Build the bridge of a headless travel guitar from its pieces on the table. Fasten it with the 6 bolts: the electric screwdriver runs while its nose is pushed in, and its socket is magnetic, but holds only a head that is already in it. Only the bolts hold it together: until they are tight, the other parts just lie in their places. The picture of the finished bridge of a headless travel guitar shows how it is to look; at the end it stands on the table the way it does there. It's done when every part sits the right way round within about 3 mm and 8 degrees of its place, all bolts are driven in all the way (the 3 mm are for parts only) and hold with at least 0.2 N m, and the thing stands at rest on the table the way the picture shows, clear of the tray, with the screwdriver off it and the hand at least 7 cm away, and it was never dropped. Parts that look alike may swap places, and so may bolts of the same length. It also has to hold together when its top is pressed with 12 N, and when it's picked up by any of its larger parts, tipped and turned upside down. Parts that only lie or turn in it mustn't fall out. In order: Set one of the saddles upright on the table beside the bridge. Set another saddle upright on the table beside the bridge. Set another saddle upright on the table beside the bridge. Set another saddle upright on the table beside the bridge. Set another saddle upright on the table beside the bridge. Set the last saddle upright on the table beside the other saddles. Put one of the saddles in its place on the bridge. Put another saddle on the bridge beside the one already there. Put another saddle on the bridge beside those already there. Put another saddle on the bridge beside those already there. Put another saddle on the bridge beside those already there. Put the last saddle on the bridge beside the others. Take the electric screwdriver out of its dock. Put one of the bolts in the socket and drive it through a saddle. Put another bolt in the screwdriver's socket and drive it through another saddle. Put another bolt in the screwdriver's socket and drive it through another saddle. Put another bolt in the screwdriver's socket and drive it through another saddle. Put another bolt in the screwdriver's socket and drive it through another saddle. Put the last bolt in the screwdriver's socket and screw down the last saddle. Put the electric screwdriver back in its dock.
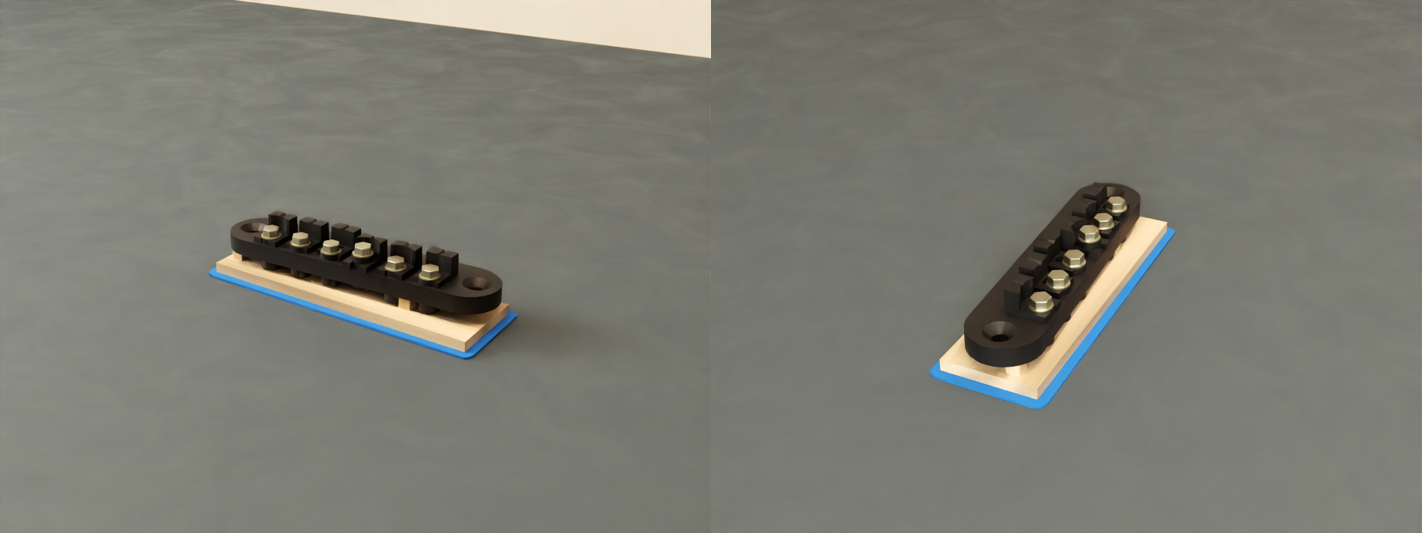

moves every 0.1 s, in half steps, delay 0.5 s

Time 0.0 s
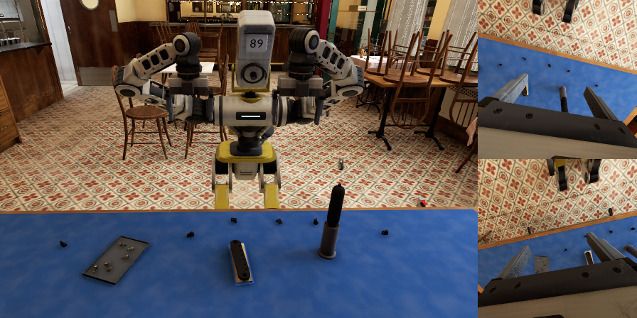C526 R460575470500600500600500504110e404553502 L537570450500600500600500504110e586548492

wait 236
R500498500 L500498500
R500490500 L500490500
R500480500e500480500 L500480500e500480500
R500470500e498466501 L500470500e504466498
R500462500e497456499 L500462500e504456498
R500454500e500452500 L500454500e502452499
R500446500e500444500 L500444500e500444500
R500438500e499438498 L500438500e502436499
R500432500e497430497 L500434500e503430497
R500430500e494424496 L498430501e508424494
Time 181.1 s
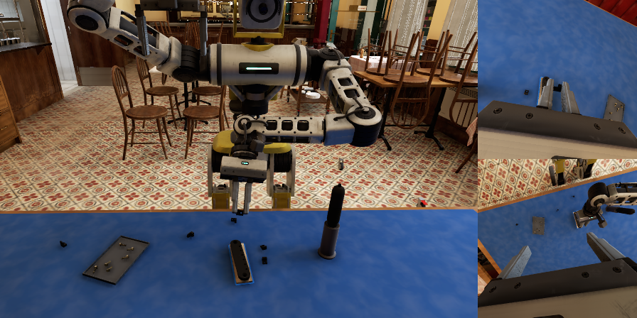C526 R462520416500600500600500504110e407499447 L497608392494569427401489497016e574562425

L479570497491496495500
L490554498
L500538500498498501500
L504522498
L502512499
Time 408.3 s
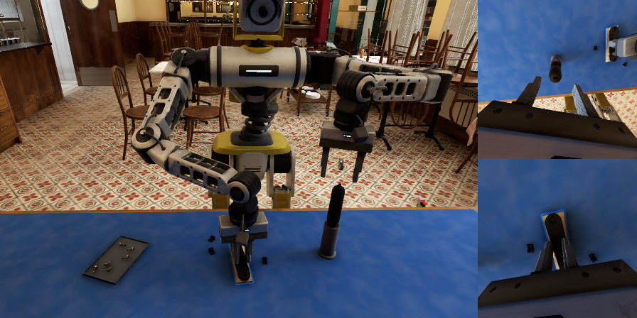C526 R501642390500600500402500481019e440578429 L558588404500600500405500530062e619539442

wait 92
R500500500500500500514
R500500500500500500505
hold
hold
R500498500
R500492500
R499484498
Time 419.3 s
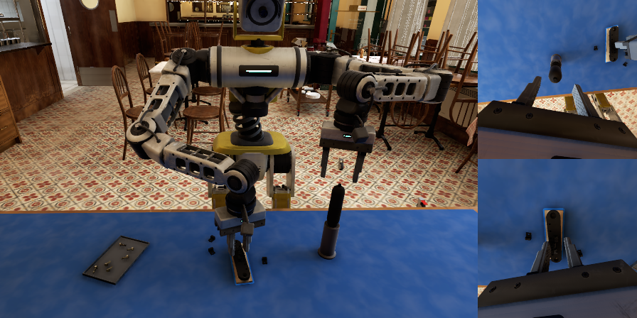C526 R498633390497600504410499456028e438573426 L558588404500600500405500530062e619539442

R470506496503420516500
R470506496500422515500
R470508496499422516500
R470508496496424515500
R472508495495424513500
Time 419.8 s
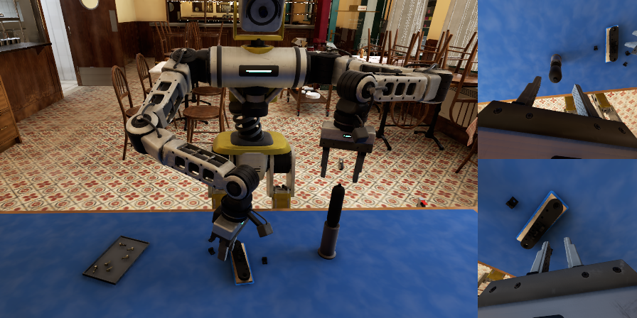C526 R489634388482598507463500407028e439568423 L558588404500600500405500530062e619539442

R472508495493424514500
R470508496491426513500
R470510496489428509500
R474512496490434507500
R479516498492446506500
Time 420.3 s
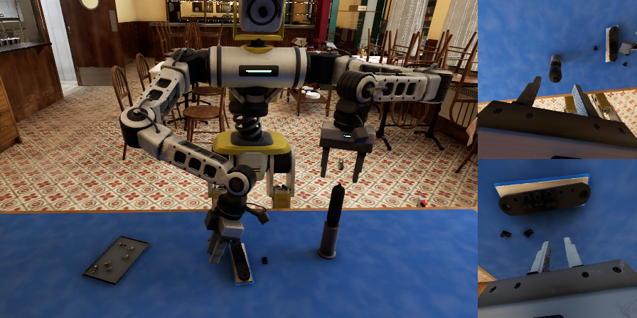C526 R481636387469594487536499407028e435564423 L558588404500600500405500530062e619539442

R487516500494460505500
R493514499496478502500
R497510499498492501500
R499504498500498500500
hold
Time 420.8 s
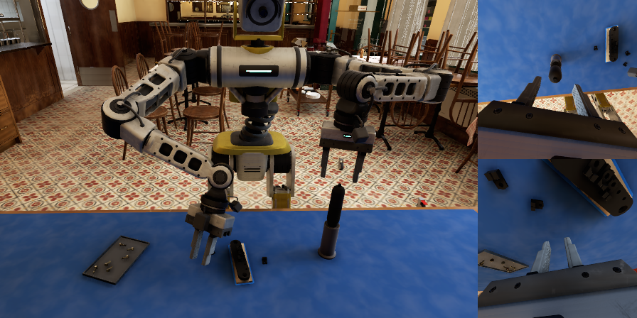C526 R473639386478589460587499451028e423559426 L558588404500600500405500530062e619539442

hold
hold
hold
hold
hold
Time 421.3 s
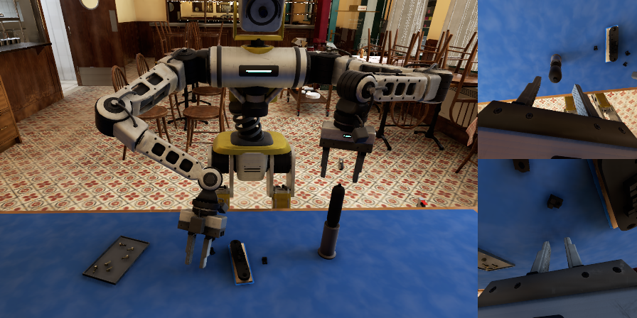C526 R471642386485587453595500469028e419559428 L558588404500600500405500530062e619539442

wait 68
R501500502502502499500
R502496504505506497500
R503494507511518495500
R508492512518534492500
R510492517521548488500
R511494519522560486500
R511498519519568485500
R510498517515574484500
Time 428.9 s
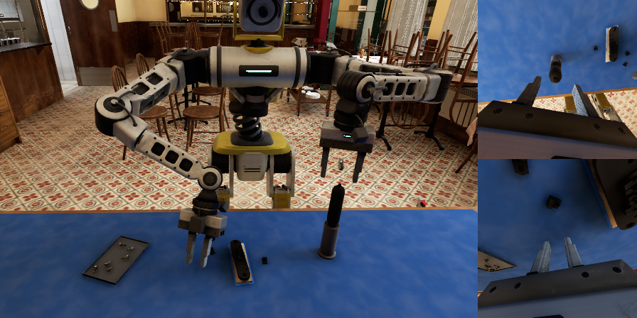C526 R472641387484589456594500466028e419559428 L558588404500600500405500530062e619539442

R510498517509578485500
R509500516507580486500
R508500514505580487500
R506500513501582488500
R506500513499582489500
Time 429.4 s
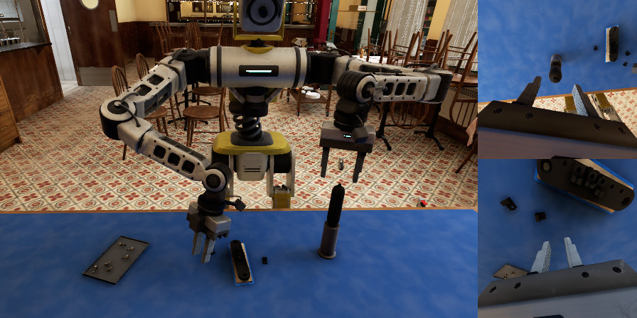C526 R474640391480597483564500423028e423561427 L558588404500600500405500530062e619539442

R506500513498584492500
R507500510497584493500
R507500510497584493500
R505500511497586495500
R504500509496586495500
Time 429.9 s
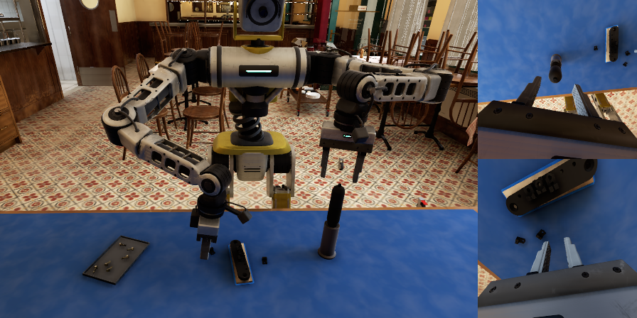C526 R477640395487599501492500400028e423565428 L558588404500600500405500530062e619539442

R504500509495586498500
R504500509495586498500
R506500508496586500500
R506502508496588500500
R507502510497588499500
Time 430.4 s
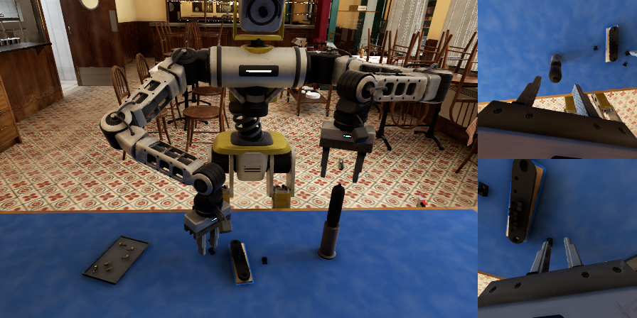C526 R478640398496600505423500436028e420570432 L558588404500600500405500530062e619539442

R504502509498588501500
R504502509498586501500
R506502508498584501500
R505506506498574501500
R504512505498556501500
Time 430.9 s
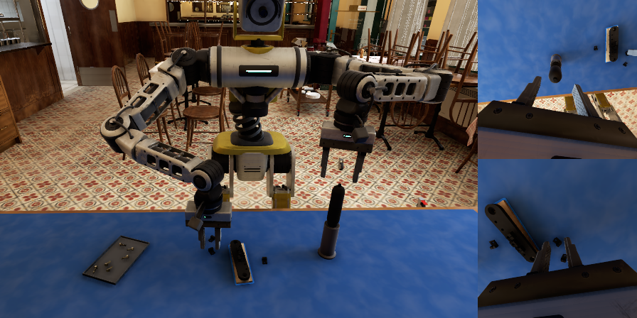C526 R480640401500600502401500512028e418574436 L558588404500600500405500530062e619539442

R501514502500536500500
R500514500501518502500
R499510498
R500504500500500500500
hold
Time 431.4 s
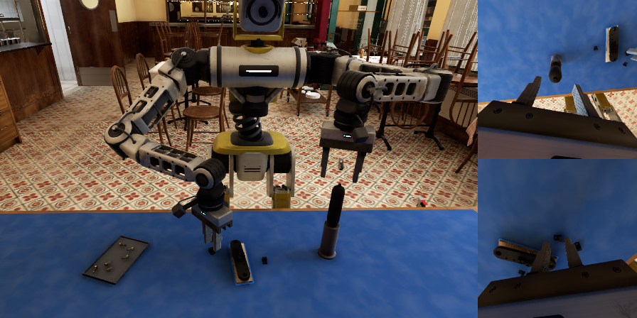C526 R481641403501600500435500576028e419579439 L558588404500600500405500530062e619539442

hold
hold
hold
hold
hold
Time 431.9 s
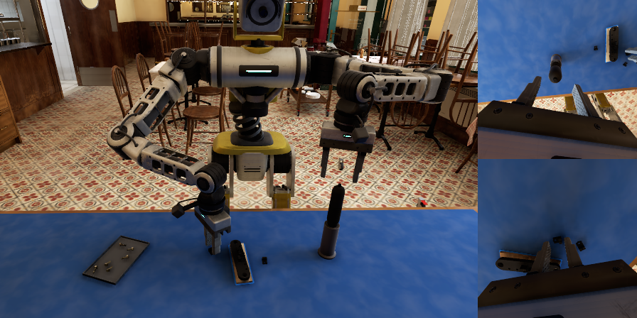C526 R481643403500600500445500583028e420581440 L558588404500600500405500530062e619539442

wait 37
R500504500
R501508502500502500500
R501510502
R501510502500502500500
R501510502500502500500
R500510500500502500500
R500510500500502500500
R500510500500502500500
R500500500500500500500
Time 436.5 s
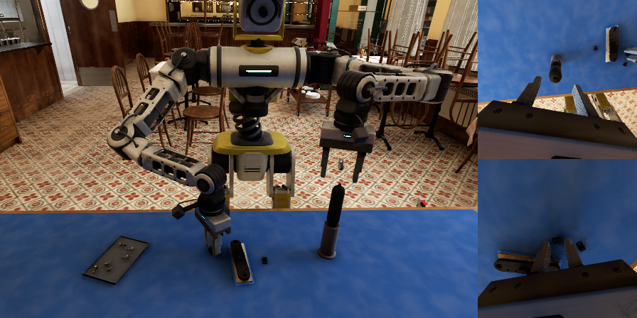C526 R481645403500600500446500584028e420582441 L558588404500600500405500530062e619539442

hold
hold
hold
hold
hold
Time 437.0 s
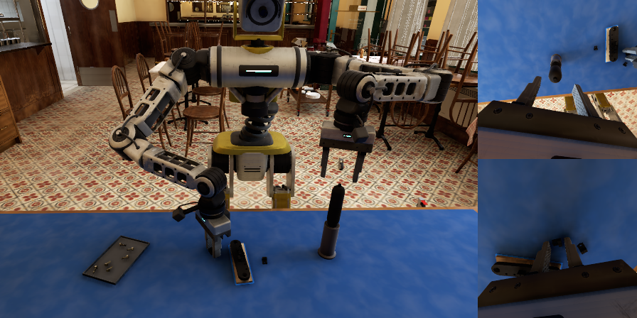C526 R481646403500600500447500585028e421583441 L558588404500600500405500530062e619539442

R500500500500500500497
hold
R500500500500500500497
hold
R500500500500500500497
hold
R500500500500500500497
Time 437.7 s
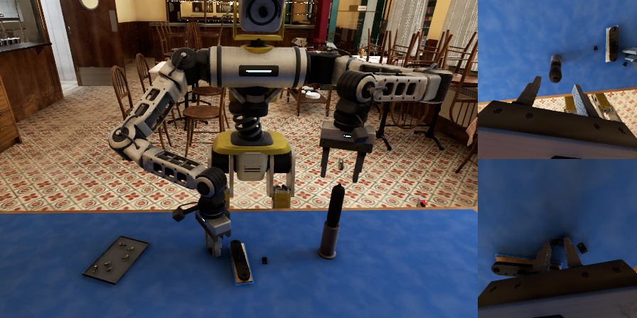C526 R481646403500600500447500585025e420583441 L558588404500600500405500530062e619539442

hold
R500500500500500500497
hold
R500500500500500500497
R500494500500500500497
R500488500500500500497
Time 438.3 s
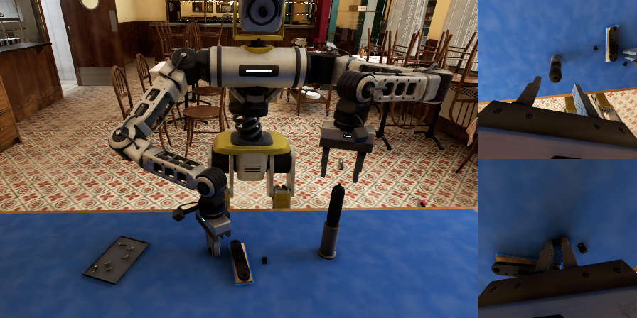C526 R481646403500600500447500585017e420583441 L558588404500600500405500530062e619539442

R500480500
R500472500500500500497
R499470498
R499476498
R500486500
R500494500
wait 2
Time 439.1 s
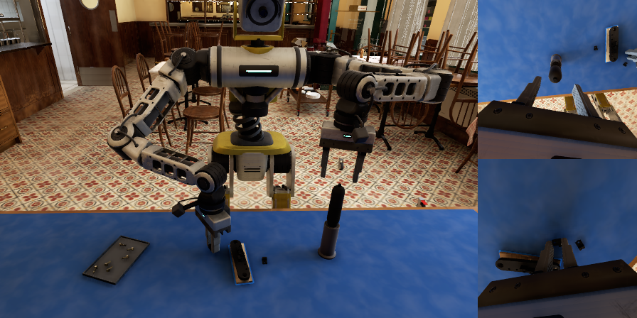C526 R481642403500600500447500585017e420581441 L558588404500600500405500530062e619539442

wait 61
R500498500500498500500
R503494501500494500500
R507492501500486500500
R517488503500468500500
R526486504500450500500
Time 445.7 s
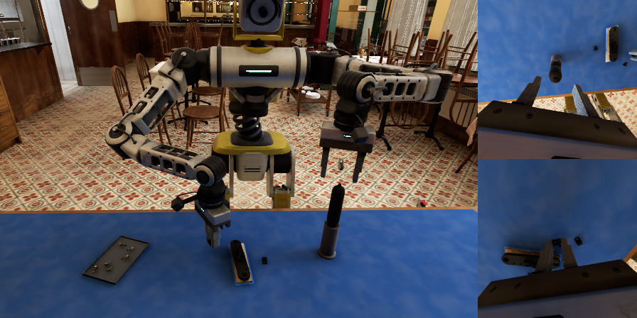C526 R481639403500600500447500585017e419580440 L558588404500600500405500530062e619539442

R534490502500432500500
R538494500500422500500
R539496500500418500500
R538498500500420500500
R537502503500426500500
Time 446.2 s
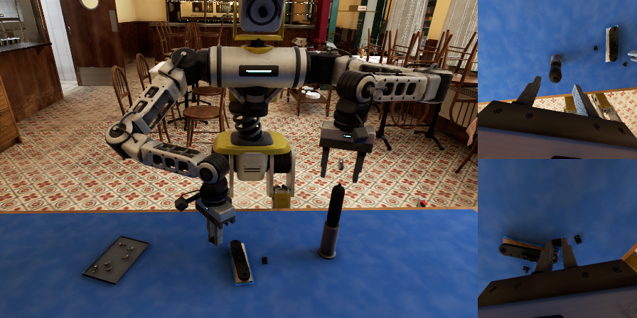C526 R484637403500600500433500574017e420579439 L558588404500600500405500530062e619539442

R533508505499438498500
R522514501499456498500
R512516501500474500500
R504518500500488500500
R501516502
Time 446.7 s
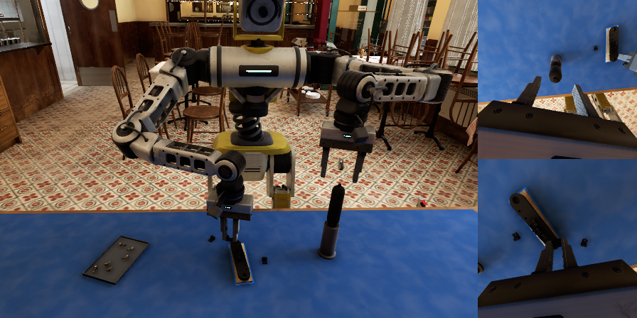C526 R494636404500600500401500511017e427576432 L558588404500600500405500530062e619539442

R501512502
R500508500
hold
hold
hold
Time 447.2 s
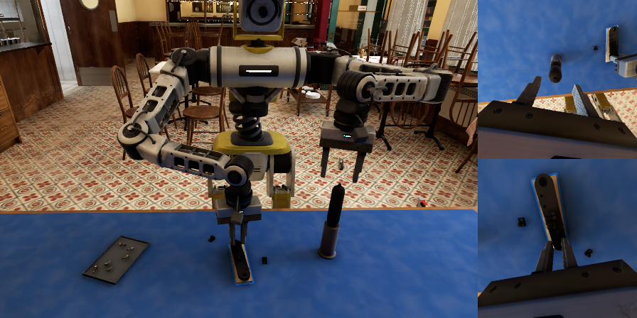C526 R498640404500600500402500481017e431576430 L558588404500600500405500530062e619539442

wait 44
R500502500
R502506499
R502508499
R500508500
R500500500
hold
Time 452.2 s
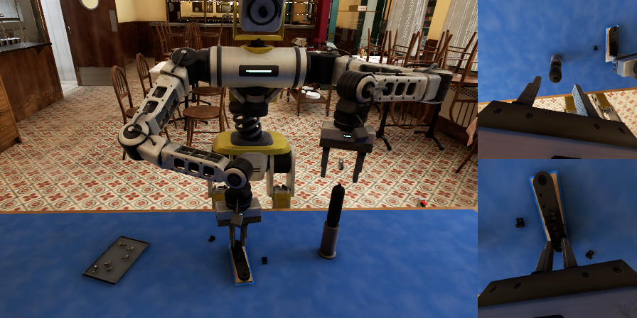C526 R498641404500600500402500481017e431577431 L558588404500600500405500530062e619539442

hold
hold
hold
hold
hold
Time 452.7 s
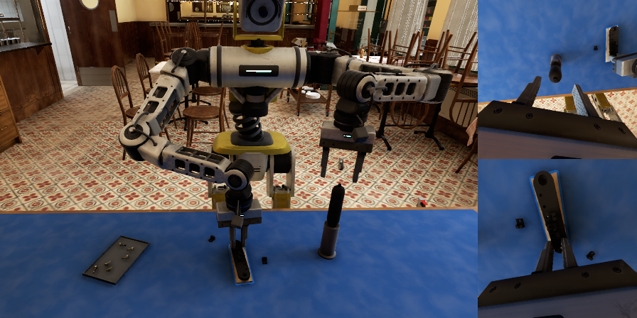C526 R498642404500600500402500481017e432577431 L558588404500600500405500530062e619539442

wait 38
R500498500
R499498503503502501500
R498498501
hold
R500500500
R500502500
hold
R500502500
hold
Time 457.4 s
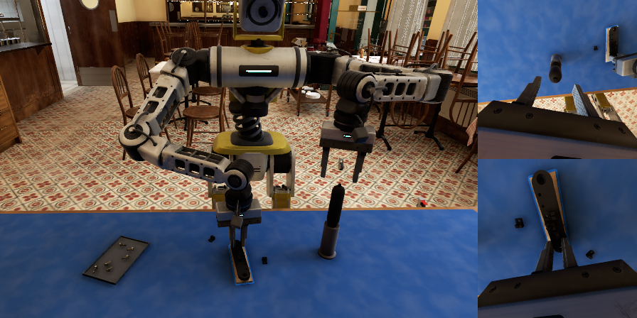C526 R498641404500600501402500482017e432577431 L558588404500600500405500530062e619539442

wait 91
R500500500500500500504
hold
hold
hold
R500498500
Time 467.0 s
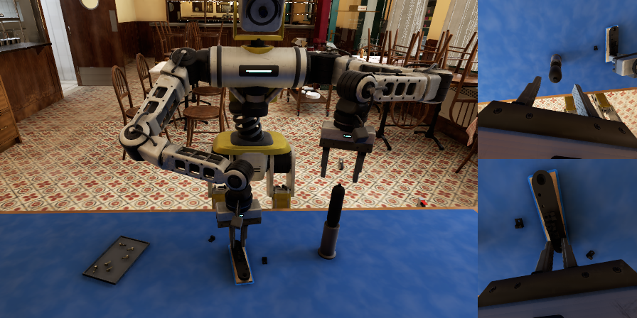C526 R498642404500600501402500482017e432577431 L558588404500600500405500530062e619539442

R501492502
R501484502
R502476499
R496472502500494500500
R486474508500484500500
R471482518500468500507
R453494526500450500500
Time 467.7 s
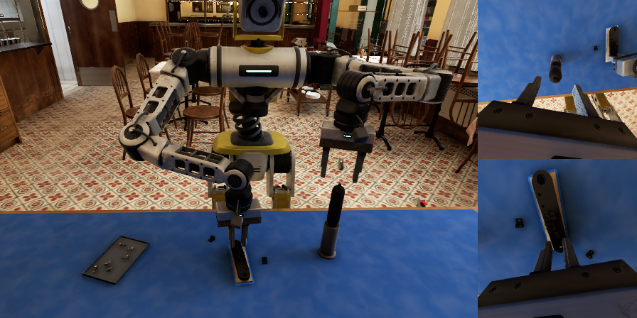C526 R498641405500600501402500482021e432577431 L558588404500600500405500530062e619539442

R443510533500438500500
R435524536500432500500
R443532533500438500500
R456532524500454500500
R473526513500472500500
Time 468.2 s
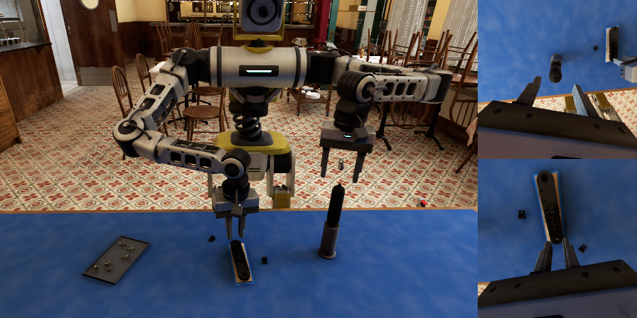C526 R495635406500600501405500470026e427574431 L558588404500600500405500530062e619539442

R486518504500486500500
R496512500
hold
hold
hold
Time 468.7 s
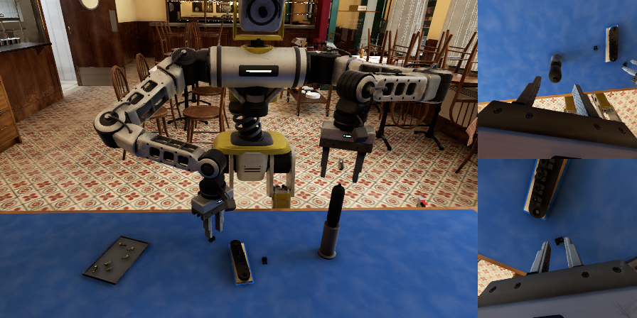C526 R480640415500600500434500425028e413571438 L558588404500600500405500530062e619539442

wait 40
R500502500
R500504500
R500508500
R500510500
R498510501
R498510501
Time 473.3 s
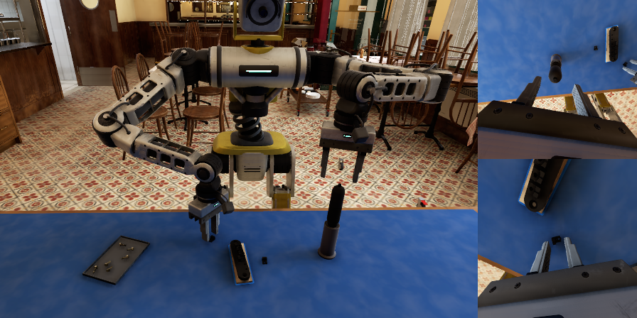C526 R478643415500600500439500421028e412571439 L558588404500600500405500530062e619539442

R498510501500498500500
R500510500
R500508500
R500500500
hold
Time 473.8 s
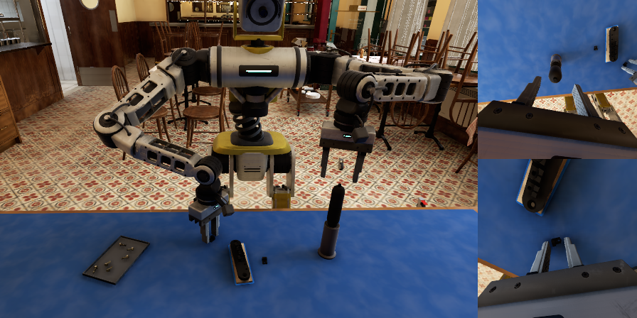C526 R478645415500600500439500421028e412572439 L558588404500600500405500530062e619539442

hold
hold
hold
hold
R500500500500500500497
